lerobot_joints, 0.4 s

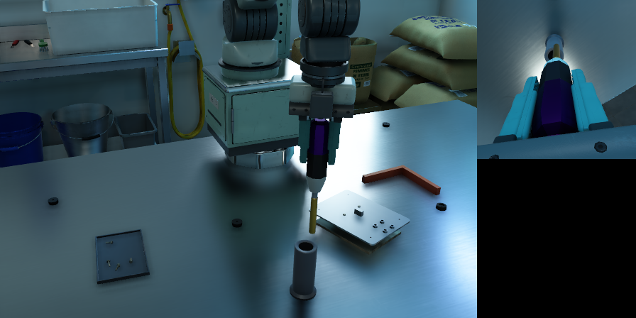R joints 5 40 -8 84 6 57 15, 544 -125 1025, 0 0 -100, 49 87 0, 33. Camera 1160 -483 1364, -84 30 -44, 34 94 -1
{"j1.pos": 4.9, "j2.pos": 40.0, "j3.pos": -7.9, "j4.pos": 84.1, "j5.pos": 6.2, "j6.pos": 56.6, "j7.pos": 15.0, "grip.pos": 35}

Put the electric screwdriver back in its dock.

{"j1.pos": 6.7, "j2.pos": 46.7, "j3.pos": -7.9, "j4.pos": 81.3, "j5.pos": 7.4, "j6.pos": 52.7, "j7.pos": 15.2, "grip.pos": 24}
